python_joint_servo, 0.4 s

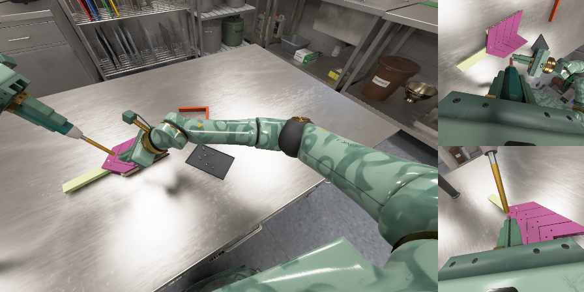R joints 73 12 -80 88 -133 41 -6, 543 153 84, 28 79 -54, 94 -34 -1, 2. L joints 121 43 -114 68 -73 102 -33, 576 250 222, -19 -49 -85, -29 -80 53, 30. Torso joints 232. Base. Head -18 52. Camera 185 -23 498, 58 -20 -79, -32 -95 0
right.servo_j([1.279, 0.212, -1.388, 1.538, -2.322, 0.718, -0.108])
right.gripper.move(0.002)
left.servo_j([2.117, 0.746, -1.987, 1.194, -1.282, 1.788, -0.569])
left.gripper.move(0.030)
torso.move(0.232)
base.move(0.000, 0.000, 0.000)
head.move(-0.321, 0.906)

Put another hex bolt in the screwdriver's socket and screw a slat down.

right.servo_j([1.267, 0.202, -1.387, 1.521, -2.330, 0.701, -0.107])
right.gripper.move(0.000)
left.servo_j([2.118, 0.746, -1.987, 1.194, -1.281, 1.790, -0.570])
left.gripper.move(0.000)
head.move(-0.319, 0.906)
